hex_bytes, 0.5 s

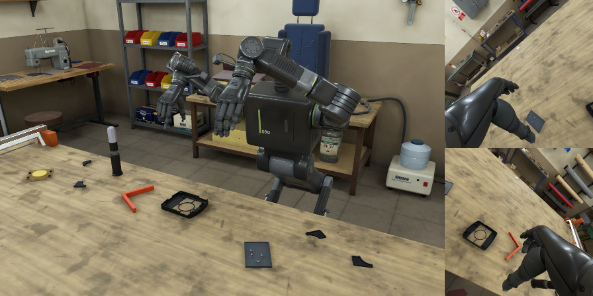R -190 451 1343, 0 100 0, -51 0 -86, 80, tips 15 -12 123, 17 105 124, 5 61 111, -12 69 117, -26 81 109. L 13 352 1009, 0 100 0, 50 0 86, 96, tips 15 12 123, 21 -106 124, 4 -106 125, -13 -107 122, -28 -104 102. Base. Camera 734, -1 39 92, 100 2 0

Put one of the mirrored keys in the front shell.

80080080080080080041680080080080080080080B7CA70D81078667F815716623800800800800800800000800800800800800800800800800800800800800800800800800800
